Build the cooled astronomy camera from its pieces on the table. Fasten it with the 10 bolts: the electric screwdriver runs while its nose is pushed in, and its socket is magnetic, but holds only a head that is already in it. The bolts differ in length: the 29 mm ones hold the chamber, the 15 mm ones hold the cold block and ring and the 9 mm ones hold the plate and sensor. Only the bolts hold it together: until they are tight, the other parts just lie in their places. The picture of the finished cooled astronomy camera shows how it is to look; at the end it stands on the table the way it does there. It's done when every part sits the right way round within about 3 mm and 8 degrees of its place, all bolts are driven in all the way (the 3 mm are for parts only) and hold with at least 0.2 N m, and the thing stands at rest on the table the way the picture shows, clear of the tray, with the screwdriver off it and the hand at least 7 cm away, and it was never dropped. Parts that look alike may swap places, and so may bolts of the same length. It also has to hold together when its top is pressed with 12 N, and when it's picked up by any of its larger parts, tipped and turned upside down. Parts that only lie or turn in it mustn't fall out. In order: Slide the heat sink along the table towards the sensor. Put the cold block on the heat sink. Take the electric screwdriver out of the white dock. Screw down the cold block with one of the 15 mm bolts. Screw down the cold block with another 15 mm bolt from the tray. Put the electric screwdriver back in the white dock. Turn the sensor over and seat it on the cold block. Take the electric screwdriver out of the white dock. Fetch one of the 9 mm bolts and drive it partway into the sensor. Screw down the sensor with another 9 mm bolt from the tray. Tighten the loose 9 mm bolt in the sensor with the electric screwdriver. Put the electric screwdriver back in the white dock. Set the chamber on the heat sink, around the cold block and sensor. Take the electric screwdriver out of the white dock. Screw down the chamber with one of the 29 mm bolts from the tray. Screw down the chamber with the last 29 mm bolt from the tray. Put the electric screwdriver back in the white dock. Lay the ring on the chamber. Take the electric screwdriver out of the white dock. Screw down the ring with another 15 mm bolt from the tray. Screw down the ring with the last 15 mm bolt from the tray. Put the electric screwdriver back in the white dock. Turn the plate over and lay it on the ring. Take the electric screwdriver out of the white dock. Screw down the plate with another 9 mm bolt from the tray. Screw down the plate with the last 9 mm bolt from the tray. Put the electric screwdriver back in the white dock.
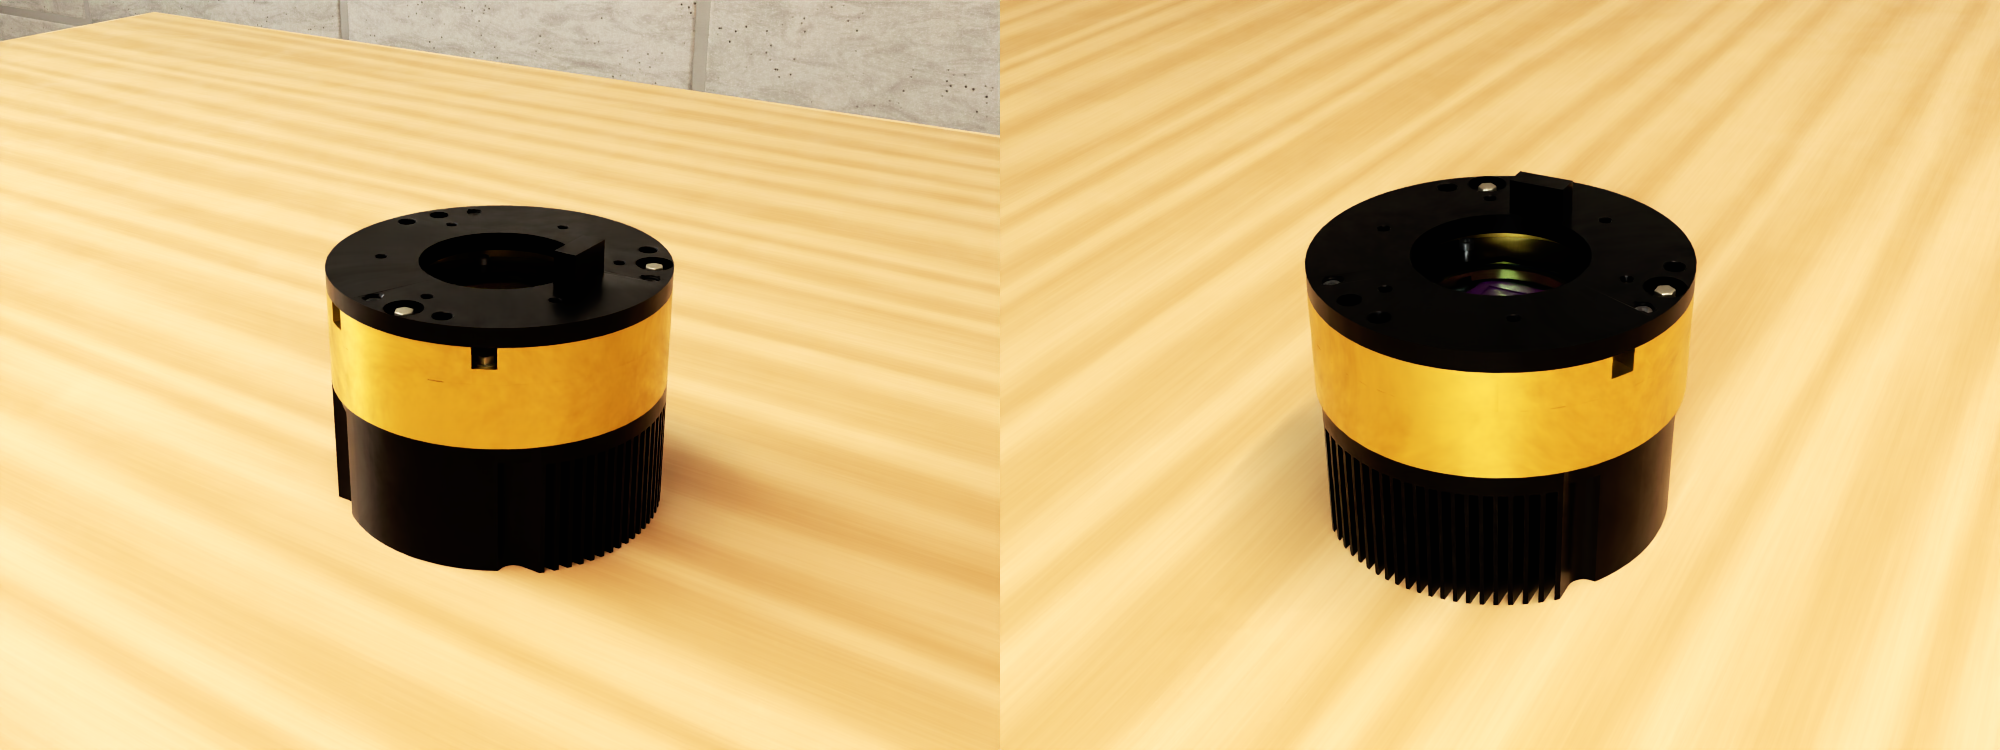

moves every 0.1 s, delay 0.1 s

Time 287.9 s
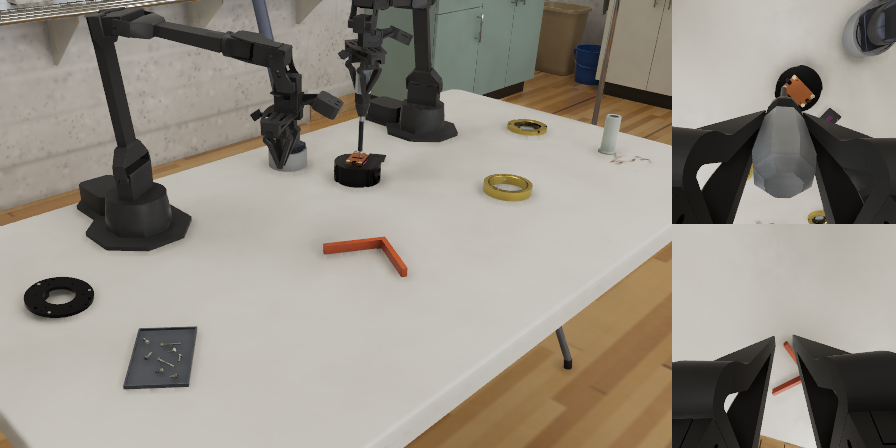C527 R477632571501600502530498595016 L515621653498600497463502593033

L504484504
L504484504
L504483504
L504482504
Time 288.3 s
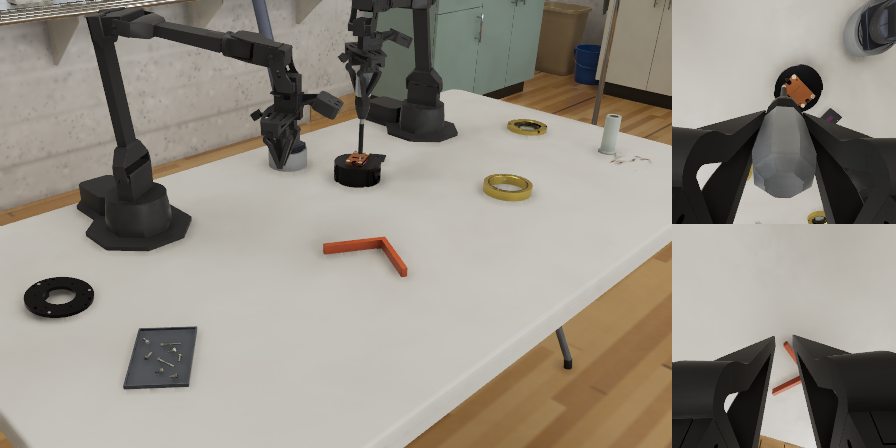C527 R477632571501600502530498595016 L515623653499600498463502593033

hold
hold
hold
hold
hold
